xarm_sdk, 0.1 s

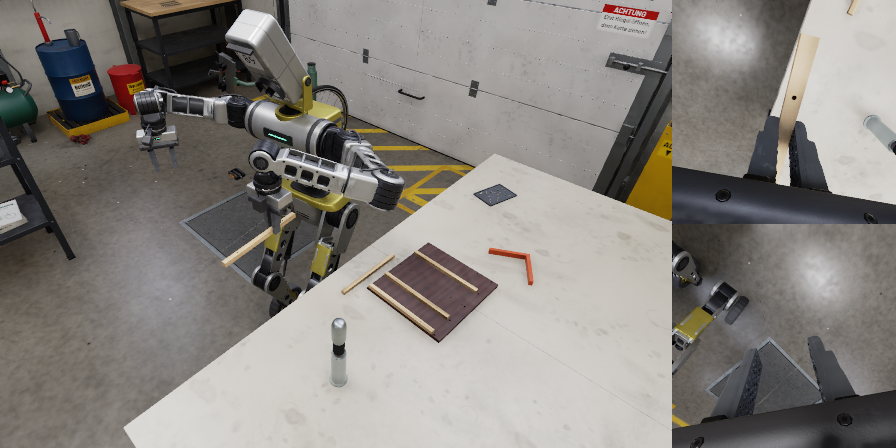R 347 -271 303, -1 0 -100, 80 -60 0, 44. L 387 216 310, 0 1 -100, 5 100 1, 11. Base. Camera 986 834 1011, -63 -44 -63, -58 82 0
right.set_servo_cartesian([346.7, -271.4, 302.5, -179.8, 0.4, 53.0])
right.set_gripper_position(337)
left.set_servo_cartesian([386.7, 216.5, 309.9, 179.2, 0.2, 177.2])
left.set_gripper_position(88)
base.move(0.0, 0.0, 0.0)

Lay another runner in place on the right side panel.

right.set_servo_cartesian([352.2, -262.8, 302.5, -179.8, 0.4, 54.0])
left.set_servo_cartesian([381.8, 225.9, 309.9, 179.2, 0.2, 178.2])
left.set_gripper_position(2)
base.move(0.1, 0.0, 4.8)
